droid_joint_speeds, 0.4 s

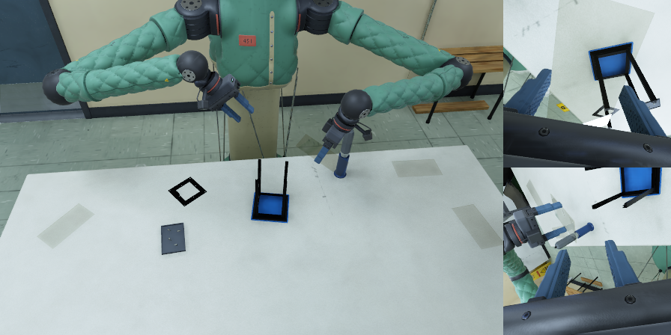R joints 75 56 -61 132 99 -66 84, 590 -89 377, 12 66 -74, -13 -73 -67, 45. L joints 71 56 -70 124 -86 83 -60, 625 170 225, -5 -33 -94, 82 -56 15, 85. Torso joints 659. Base. Camera 1534 -140 1114, -69 5 -72, 8 100 -1

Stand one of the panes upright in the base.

[-0.01, 0.00, 0.00, 0.00, -0.01, 0.01, 0.00, 0.59, -0.04, -0.06, 0.14, 0.03, 0.29, -0.30, 0.49, 0.34, 0.006, 0.000, 0.000, 0.000]
